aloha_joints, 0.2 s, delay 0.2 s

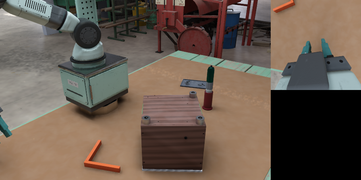R joints 114 54 29 100 8 42 -118, 81 -492 133, 49 16 -86, 30 -95 0, 38. Camera 890 -694 634, -61 66 -45, 75 66 -4
[1.985, 0.945, 0.504, 1.748, 0.145, 0.725, -2.056, 0.41]

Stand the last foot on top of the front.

[2.158, 1.163, 0.533, 1.517, 0.228, 0.820, -2.130, 0.41]
